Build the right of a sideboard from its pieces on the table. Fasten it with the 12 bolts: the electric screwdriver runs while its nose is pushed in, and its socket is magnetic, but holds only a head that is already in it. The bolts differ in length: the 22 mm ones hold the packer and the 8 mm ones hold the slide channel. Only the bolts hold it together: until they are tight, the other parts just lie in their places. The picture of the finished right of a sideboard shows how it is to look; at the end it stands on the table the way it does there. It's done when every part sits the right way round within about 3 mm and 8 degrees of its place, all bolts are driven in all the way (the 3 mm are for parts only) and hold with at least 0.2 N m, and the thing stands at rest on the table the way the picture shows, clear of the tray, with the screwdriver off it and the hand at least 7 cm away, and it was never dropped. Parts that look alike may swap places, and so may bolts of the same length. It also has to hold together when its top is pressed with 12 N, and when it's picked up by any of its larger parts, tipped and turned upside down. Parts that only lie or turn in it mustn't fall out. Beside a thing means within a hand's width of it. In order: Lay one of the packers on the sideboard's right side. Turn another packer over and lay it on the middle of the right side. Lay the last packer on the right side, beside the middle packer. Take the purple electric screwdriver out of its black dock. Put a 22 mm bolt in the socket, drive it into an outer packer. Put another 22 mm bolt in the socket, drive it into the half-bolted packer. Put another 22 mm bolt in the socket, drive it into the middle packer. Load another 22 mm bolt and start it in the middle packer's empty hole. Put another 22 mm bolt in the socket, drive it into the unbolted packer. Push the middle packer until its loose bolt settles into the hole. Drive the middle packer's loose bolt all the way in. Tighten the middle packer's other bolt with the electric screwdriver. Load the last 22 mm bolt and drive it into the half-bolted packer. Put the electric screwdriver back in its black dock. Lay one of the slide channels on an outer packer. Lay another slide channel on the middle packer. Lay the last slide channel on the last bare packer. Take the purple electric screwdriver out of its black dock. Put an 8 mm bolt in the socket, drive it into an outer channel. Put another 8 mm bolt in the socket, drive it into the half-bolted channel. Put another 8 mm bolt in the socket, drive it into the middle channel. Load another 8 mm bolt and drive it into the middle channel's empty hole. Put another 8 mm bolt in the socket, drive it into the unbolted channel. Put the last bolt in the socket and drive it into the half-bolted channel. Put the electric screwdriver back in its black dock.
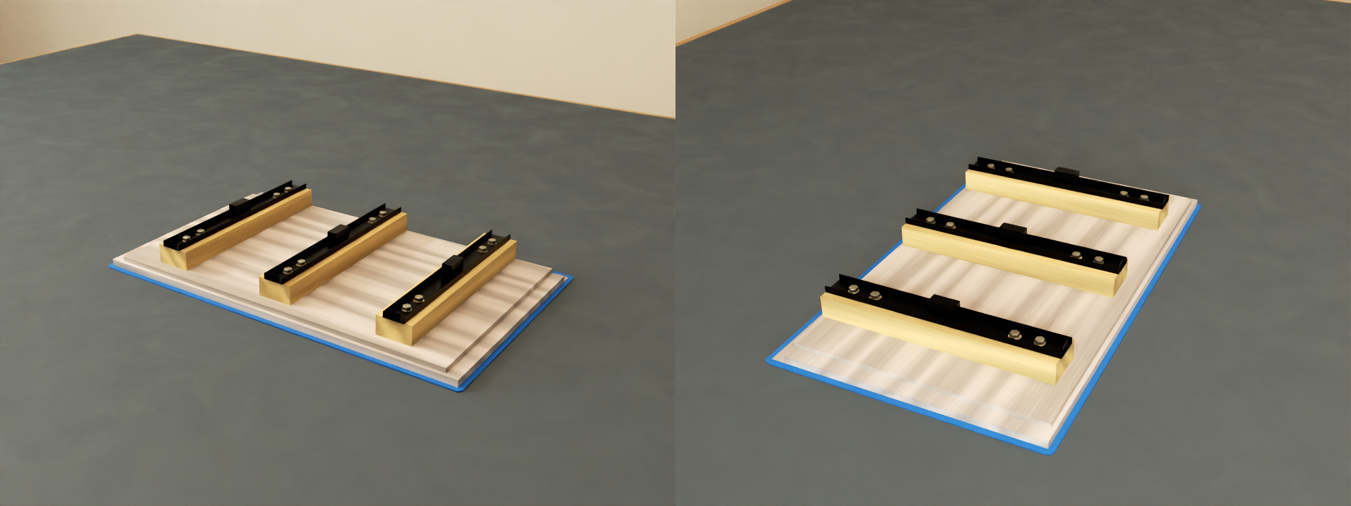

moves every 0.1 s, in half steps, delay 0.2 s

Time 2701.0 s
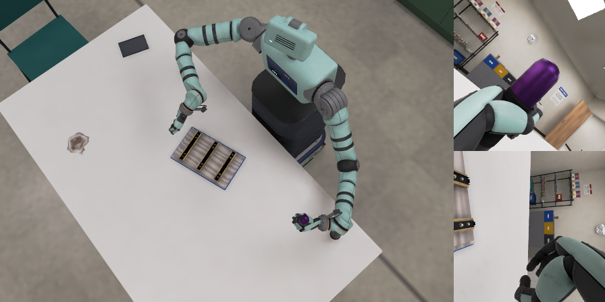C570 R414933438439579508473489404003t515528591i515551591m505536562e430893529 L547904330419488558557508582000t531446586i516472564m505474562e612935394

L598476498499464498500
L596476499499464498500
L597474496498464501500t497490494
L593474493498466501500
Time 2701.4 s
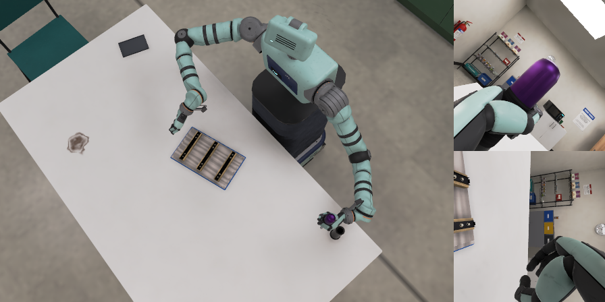C570 R414933438439579508473489404003t515528591i515551591m505536562e430893529 L566900328408489537536508593000t531446586i516472564m505474562e622936402

L575478494499472498500e521500525
L554484497499478498500
L530488499
hold
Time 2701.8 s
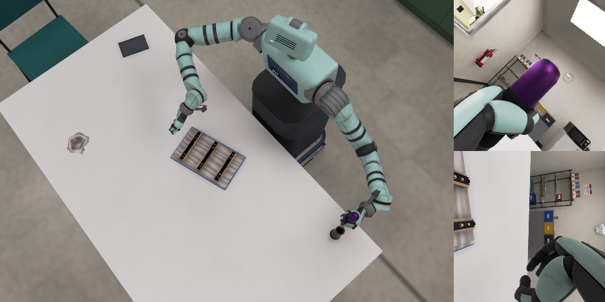C570 R414933438439579509473489404003t515528591i515551591m505536562e430893529 L586896325401490512511508599000t530446587i516472564m505474562e630936411

hold
hold
L500496504t498490493
hold
hold
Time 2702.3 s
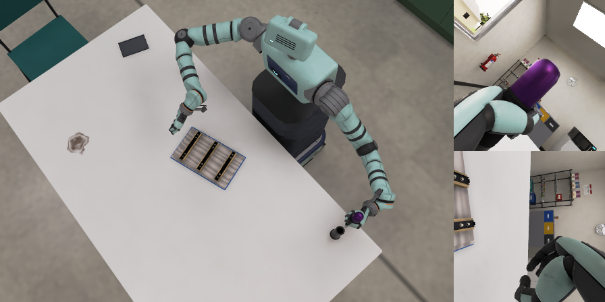C570 R414933438439579509473489404003t515528591i515551591m505536562e430893529 L587896325401489511510509599000t530446587i516472564m505474562e630936412

hold
hold
Li502491477
hold
hold
hold
hold
hold
hold
hold
hold
hold
Li501491477
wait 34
L499496503499498498500
L498502501
L495510498
L491522496
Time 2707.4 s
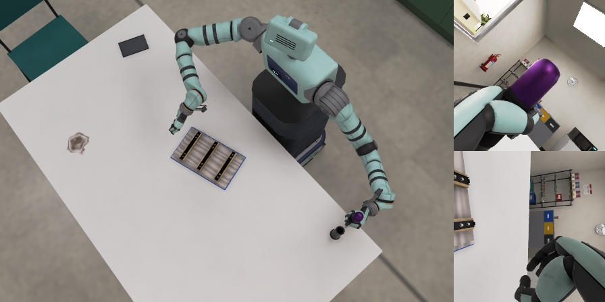C570 R414933438439579509473489404003t515528591i515551591m505536562e430893529 L587896324401490510509509599000t530446586i516472564m505474562e630937412

L488532495502500499500
L492538498
L496538500
L499536503i502491477
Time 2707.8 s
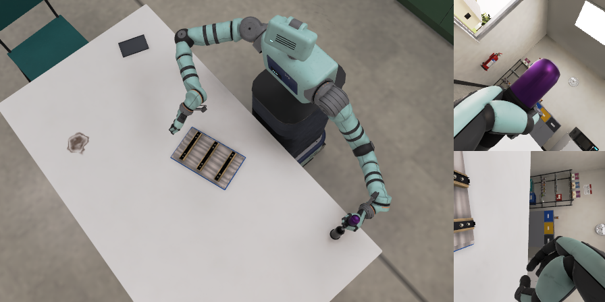C570 R414933438439579509473490404003t515528591i515551591m505536562e430893529 L585904323401489510509508599000t530446586i516472564m505474562e627940412

L502534503
L500536504
L500540504
L499542503
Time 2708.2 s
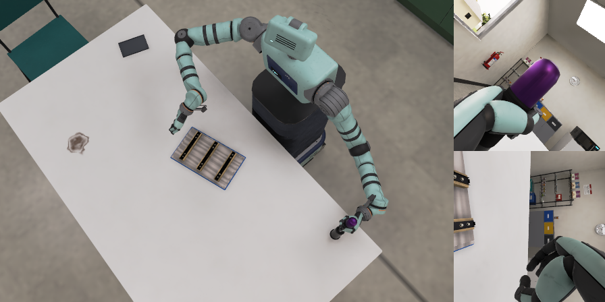C570 R414933438439579508473489404003t515528591i515551591m505536562e430893529 L585914323401489510509508599000t531446586i516472564m505474562e623943414

L499546503
L499546503
L499546503
L502536503
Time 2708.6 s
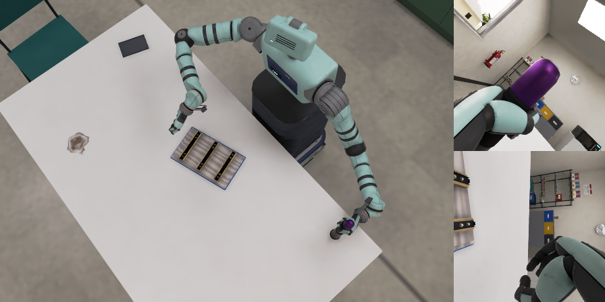C570 R414933438439579509473489404003t515528591i515551591m505536562e430893529 L585925323401489510509508599000t531446586i516472564m505474562e620946416

L500524504
L500510504i501491477
hold
hold
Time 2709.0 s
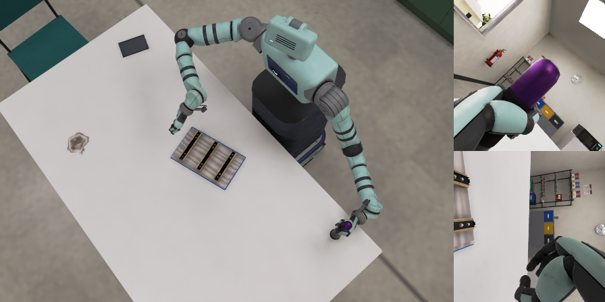C570 R414933438439579509473489404003t515528591i515551591m505536562e430893529 L585932323401489510509508599000t531446586i516472564m505474562e618947416

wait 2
L499496503
L499500503
L497502502497500499500
L497504502
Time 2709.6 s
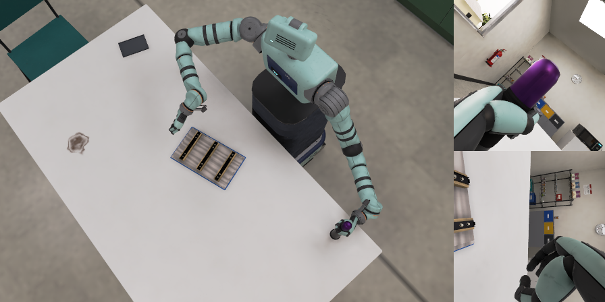C570 R414933438439579509473489404003t515528591i515551591m505536562e430893529 L585932323401489510509508599000t530446586i516472564m505474562e618947416

L498506504
L500506504
L502506503
L499502503
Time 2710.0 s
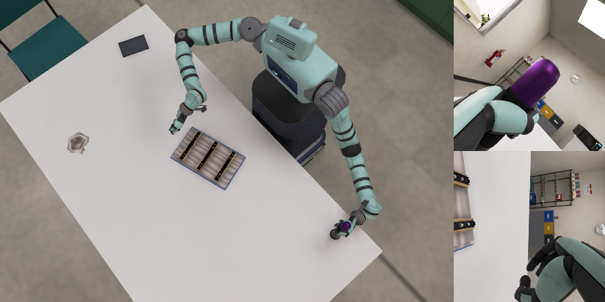C570 R414933438439579509473489404003t515528591i515551591m505536562e430893529 L584934323401489510509509599000t530446586i516472564m505474562e616948416

hold
hold
hold
hold
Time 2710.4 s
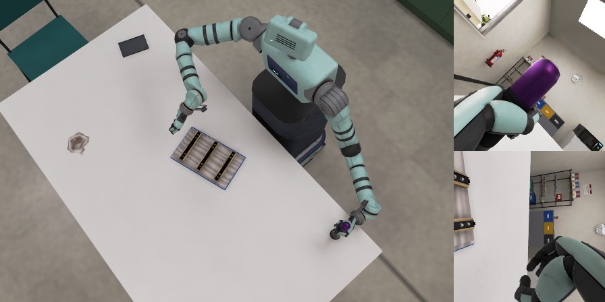C570 R414933438439579508473489404003t515528591i515551591m505536562e430893529 L584935323401490510509509599000t530446586i516472564m505474562e616948416

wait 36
L501498502t499499499i501494491m500496494
Lt499501501i501497495m500496495
Lt499510509i501497513m500497502
Lt491534519i501481534m499481528
Lt490547517i502450539m499454540
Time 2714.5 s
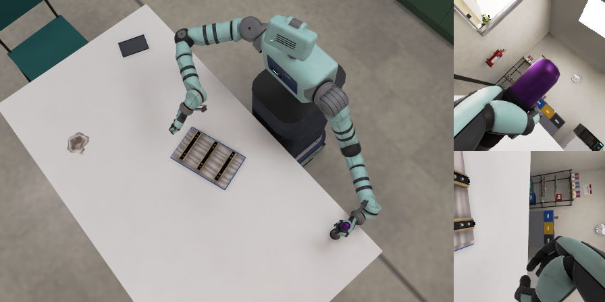C570 R414933438439579508473489404003t515528591i515551591m505536562e430893529 L584936323401490510509509599000t531449588i517471566m505473564e616948416

Lt488545509i502446526m499447535
Lt489529500i500463506m499455514
Lt491521496i499484498m500476502
Lt493513496i499492498m500488499
